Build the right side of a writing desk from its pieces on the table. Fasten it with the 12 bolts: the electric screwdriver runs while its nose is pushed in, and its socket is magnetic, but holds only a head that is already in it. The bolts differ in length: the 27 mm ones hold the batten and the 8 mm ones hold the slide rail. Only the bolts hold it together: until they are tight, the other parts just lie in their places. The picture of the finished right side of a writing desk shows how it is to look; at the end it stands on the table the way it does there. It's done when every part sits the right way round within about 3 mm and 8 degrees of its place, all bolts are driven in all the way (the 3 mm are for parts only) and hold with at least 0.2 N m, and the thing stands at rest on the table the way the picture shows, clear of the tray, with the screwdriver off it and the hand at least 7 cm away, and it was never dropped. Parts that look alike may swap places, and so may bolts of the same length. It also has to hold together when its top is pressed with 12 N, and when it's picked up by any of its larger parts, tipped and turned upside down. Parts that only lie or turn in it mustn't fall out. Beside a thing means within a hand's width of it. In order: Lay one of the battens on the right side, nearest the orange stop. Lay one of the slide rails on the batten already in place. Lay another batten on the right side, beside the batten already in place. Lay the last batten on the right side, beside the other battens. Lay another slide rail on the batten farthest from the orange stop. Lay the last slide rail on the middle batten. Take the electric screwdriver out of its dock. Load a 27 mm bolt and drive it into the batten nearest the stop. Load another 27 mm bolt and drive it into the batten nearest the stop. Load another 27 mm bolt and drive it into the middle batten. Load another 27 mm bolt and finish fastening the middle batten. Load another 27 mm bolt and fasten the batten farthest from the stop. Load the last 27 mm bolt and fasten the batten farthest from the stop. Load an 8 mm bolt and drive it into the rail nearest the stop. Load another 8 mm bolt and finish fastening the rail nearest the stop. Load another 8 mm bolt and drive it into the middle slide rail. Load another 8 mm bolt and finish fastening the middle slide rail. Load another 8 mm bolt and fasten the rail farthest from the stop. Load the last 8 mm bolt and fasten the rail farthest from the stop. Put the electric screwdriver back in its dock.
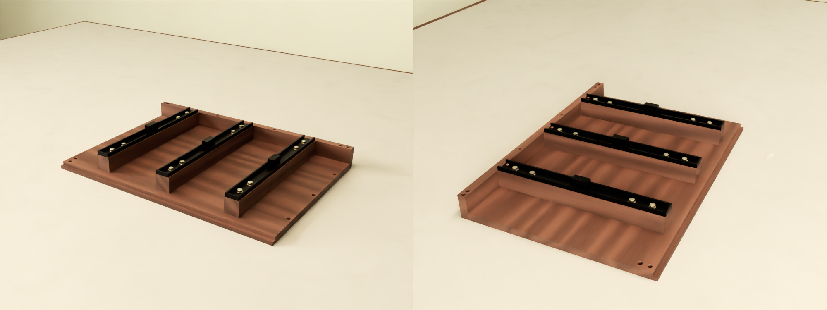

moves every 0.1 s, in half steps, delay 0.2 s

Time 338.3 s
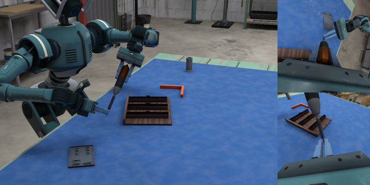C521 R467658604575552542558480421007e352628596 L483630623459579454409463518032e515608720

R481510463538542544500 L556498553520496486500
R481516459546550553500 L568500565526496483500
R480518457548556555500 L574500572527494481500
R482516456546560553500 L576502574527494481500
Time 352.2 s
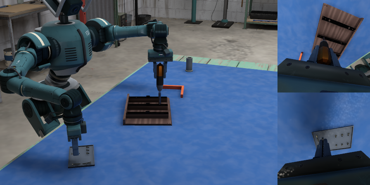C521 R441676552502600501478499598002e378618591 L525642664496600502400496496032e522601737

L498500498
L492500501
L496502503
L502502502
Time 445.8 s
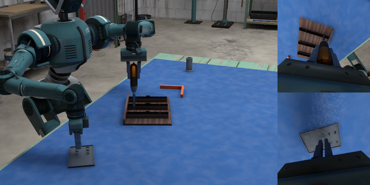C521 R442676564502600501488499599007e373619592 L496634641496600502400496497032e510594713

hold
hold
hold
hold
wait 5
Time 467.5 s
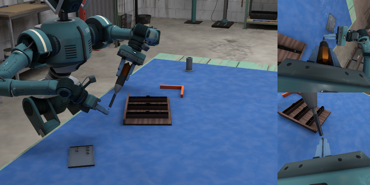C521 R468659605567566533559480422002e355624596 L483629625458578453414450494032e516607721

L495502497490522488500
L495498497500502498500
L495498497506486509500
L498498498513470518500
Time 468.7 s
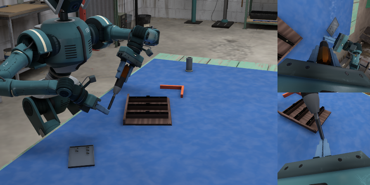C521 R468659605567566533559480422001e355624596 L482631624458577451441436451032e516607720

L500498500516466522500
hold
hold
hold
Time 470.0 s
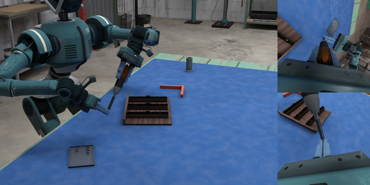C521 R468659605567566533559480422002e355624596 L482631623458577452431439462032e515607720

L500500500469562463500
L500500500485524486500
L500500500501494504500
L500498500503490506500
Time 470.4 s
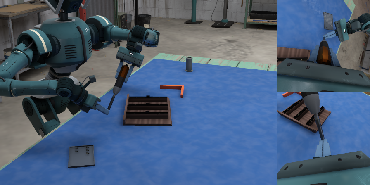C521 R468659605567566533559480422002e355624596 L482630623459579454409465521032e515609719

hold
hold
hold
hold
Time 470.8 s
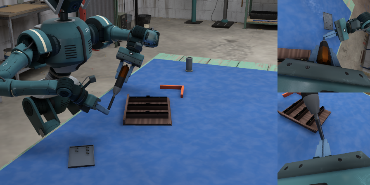C521 R468659605567566533559480422002e355624596 L482630623459579454409463518032e515609720

R500500502500500500515
R500500502500500500507
hold
hold
hold
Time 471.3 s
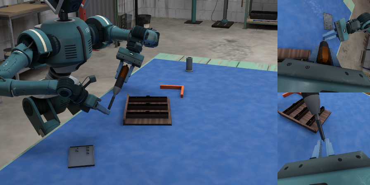C521 R468659605567566533559480422009e356624596 L482631622459578453409463518032e515609720

hold
hold
L500498500500500502500
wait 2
R500500500
hold
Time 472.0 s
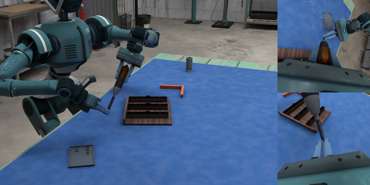C521 R468659605567566533559480422007e356624596 L482631622458578454409462518032e515609719

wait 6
R498498500
R496496499
R493492495500502502500 L503496504
R488490490505506503500 L505496507502500498500
R485492486512518510500 L516498520504500497500
R487498482522532523500 L527504536507498495500
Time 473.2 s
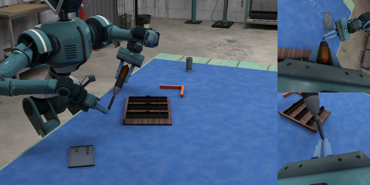C521 R467658604567567533558481421007e355624596 L482630623459578454409463518032e515609720

R490504479534544533500 L538506554513498492500
R490510475541556539500 L550506568516498489500
R491514471544564543500 L557506573518496487500
R491514471544570543500e519488493 L560508579520496486500
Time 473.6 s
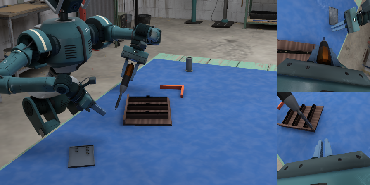C521 R464658600562573530535508407007e354622595 L489632632464584460407466514032e518607725

R489514473542572541500 L560508579520498486500
R489514473539574540500 L563506580518498487500
R491516473535576541500 L565506582518496487500
R491514473533578539500 L565506582520496488500
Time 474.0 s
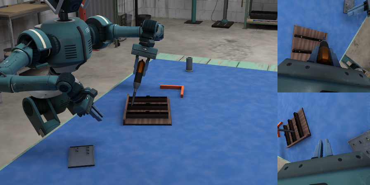C521 R461662593551582525476542412007e358620594 L503633649474592472403475507032e522604736

R489514471531582537500 L563504582520496486500
R487516470529582536500 L561500583520496486500
R489514471524582534500 L561500581520496486500
R489514471522584533500 L558500577518496487500
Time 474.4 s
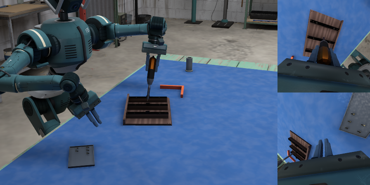C521 R459665587539590520422544456007e363619593 L517635668485598485401485501032e525602747

R489514471517586529500 L549502569516498489500
R487514472515588530500e522490496 L538506552513498492500
R489512473513588528500 L524510532509498494500
R489510470509590527500 L513512518
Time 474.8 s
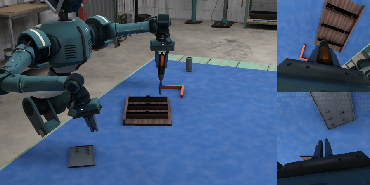C521 R456668581527595513405524520007e368619592 L529635684494600498400494498032e525600757

R489512470506590523500 L505510507
R487514470502590522500 L502506502
R489514473499584520500 L500502498
R490514477499574518500
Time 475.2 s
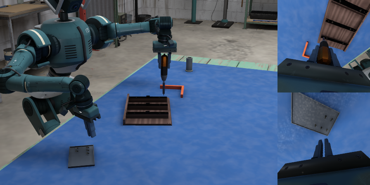C521 R453671575514599506438504578007e373618591 L532638687496600501400496497032e525601760

R493514485498556513500
R496514490499536508500
R497514496501518504500
R498510498
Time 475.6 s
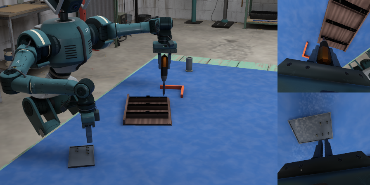C521 R452674571503600501482500598007e379618591 L532639687496600501400496497032e525602760

R500506500
hold
hold
hold
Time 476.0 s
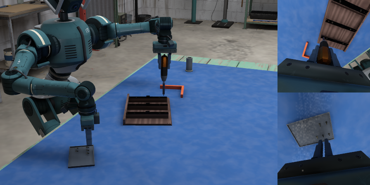C521 R451676571502600501487499599007e380619592 L532639687496600501400496497032e525602760

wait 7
L500498500502500500500
hold
hold
hold
hold
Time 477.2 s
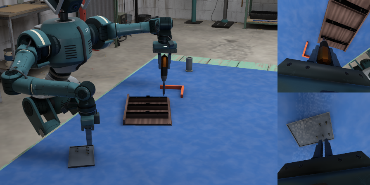C521 R451676571502600501487499599007e380619592 L532639687496600501400496497032e525601759

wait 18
R500504500 L498500502
R500512500498498500500 L499504504
R500520500498494500500 L501508504
R500528500500492500500 L500510502
R500526500 L500508502
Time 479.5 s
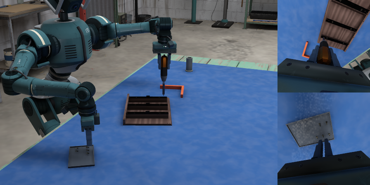C521 R451677571502600501486500599007e380620592 L532639687496600501400496497032e525602760

R502520500500498500500 L500506502
R500512500 L500504502
R500506500 L500504500
R502502500
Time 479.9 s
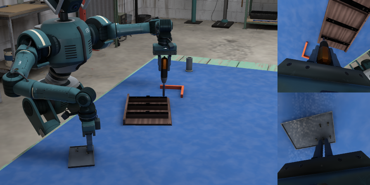C521 R452682571502600501482500598007e380622592 L532641688496600501400496497032e525603761

hold
R502502500
R500504500
hold
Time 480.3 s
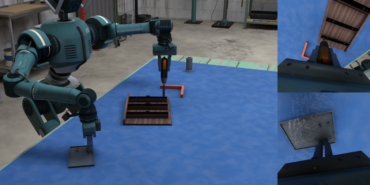C521 R452683571502600501482500598007e381622592 L532642688496600501400496497032e525603761

hold
hold
R502502500500500500492
hold
R500502502
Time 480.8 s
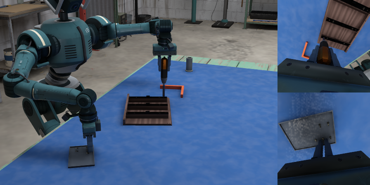C521 R452684571502600500482500598008e381622592 L532642688496600501400496497032e525603761

hold
hold
hold
hold
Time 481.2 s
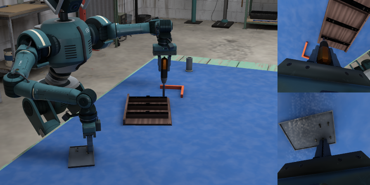C521 R452684571502600500482500598002e381622592 L532642688496600501400496497032e525603761

hold
hold
hold
hold
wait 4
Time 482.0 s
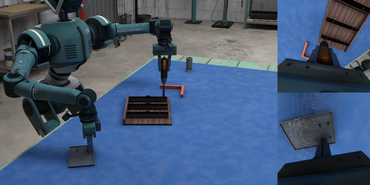C521 R452684571502600500482500598002e381622592 L532642688496600501400496497032e525603761

hold
hold
hold
R502498500 L500502500
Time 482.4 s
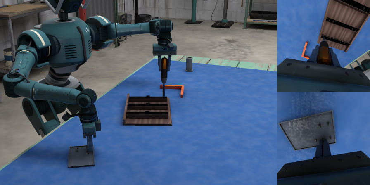C521 R452684571502600500482500598002e381622592 L532642688496600501400496497032e525603761

R500490500 L500498500
R502480500 L500498498
R500472500 L500496498
R500472500 L500496498
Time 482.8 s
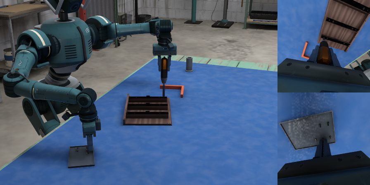C521 R452682571502600500482500598002e381622592 L532642688496600501400496497032e525603761

R500476500 L500498498
R500484500 L500502498
hold
L500500500
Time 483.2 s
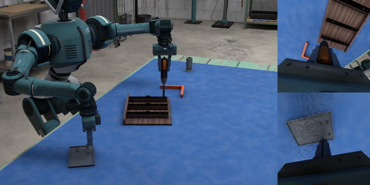C521 R452677571502600500482500598002e380620592 L532642687496600501400496497032e525603760

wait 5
L498498500
hold
L498498500
L498500502
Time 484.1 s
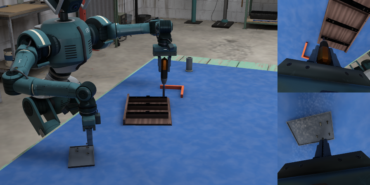C521 R452676571502600501482500598002e380620592 L532642687496600501400496497032e525603760

L498502502
L498502502
L498502500
hold
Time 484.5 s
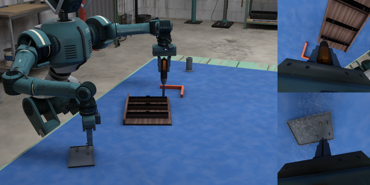C521 R452676571502600501482500598002e380620592 L532643688496600501400496497032e525603761

hold
hold
hold
hold
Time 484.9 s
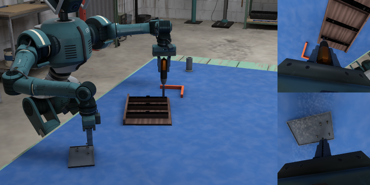C521 R452676571502600500482500598002e380620592 L532643688497600501400497497032e525603761

L500502500
L504500499
L506500497
L500500498
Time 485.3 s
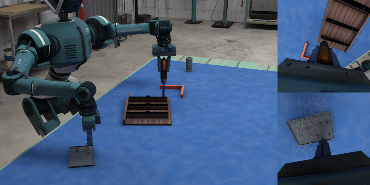C521 R452676571502600501482500598002e380620592 L532643688497600501400497497032e525603761

L494500499
L500500502
L505500503
L502500498
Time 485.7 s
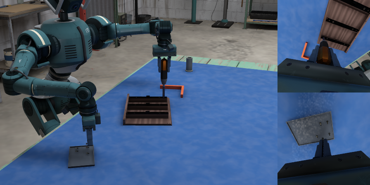C521 R452676571502600501482500598002e380620592 L532643687497600501400497497032e525603760

L495500497
L498500500
L501500506
L501500504
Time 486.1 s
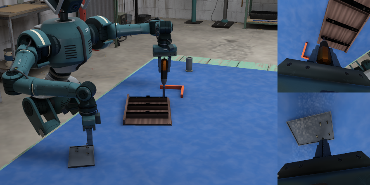C521 R452676571502600500482500598002e380620592 L532643687496600502400496497032e525603760

L500500500
L500500498
hold
hold
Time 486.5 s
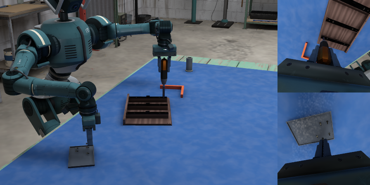C521 R452676571502600500482500598002e380620592 L532643688496600501400496497032e525604761

hold
Le501522496
hold
L500504500
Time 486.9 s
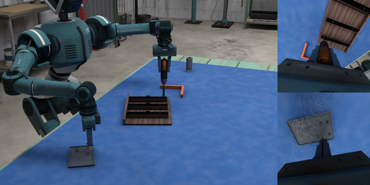C521 R452676571502600501482500598002e380620592 L532643687496600501400496497032e525603760

L500508500500500500500
hold
L500508500
hold
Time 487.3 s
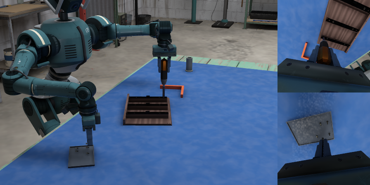C521 R452676571502600500482500598002e380620592 L532643687496600501400496497032e526606760

hold
L500508500
hold
hold
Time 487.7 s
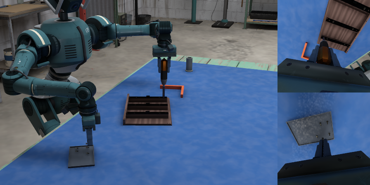C521 R452676571502600500482500598002e380620592 L532643687496600501400496497032e526607760

hold
L500508500
hold
hold
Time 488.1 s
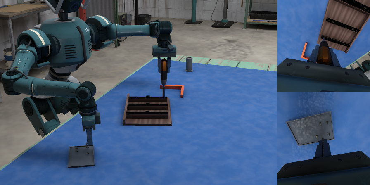C521 R452676571502600500482500598002e380620592 L532644687496600501400497497032e526607760

hold
hold
hold
Le500522498
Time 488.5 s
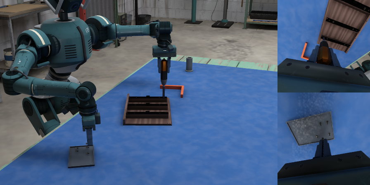C521 R452676571502600500482500598002e380620592 L532644687497600501400497497032e526607760

hold
L500508500
L500508500
hold
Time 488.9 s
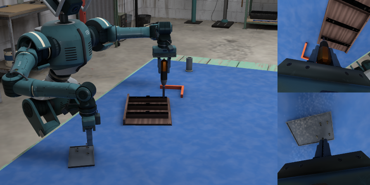C521 R452676571502600501482500598002e380622592 L532644687496600501400496497032e526609759

L500510500
L500510500
hold
L502510500
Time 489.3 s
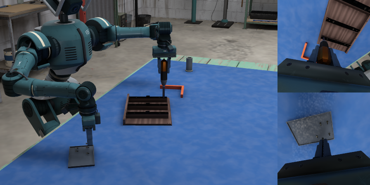C521 R452676571502600500482500598002e380621592 L532644687497600501400497497032e526609759

hold
L500510500
L500510500
L500512500
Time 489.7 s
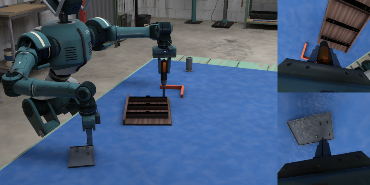C521 R452676571502600500482500598002e380621592 L532644687496600501400496497032e526609759

hold
hold
hold
hold
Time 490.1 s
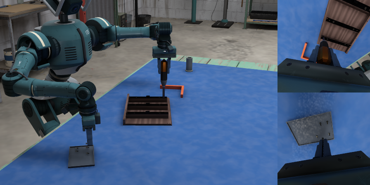C521 R452676571502600500482500598002e380621592 L532645687497600501400497497031e526610759

hold
Le500520498
Re500500500
Le500510502
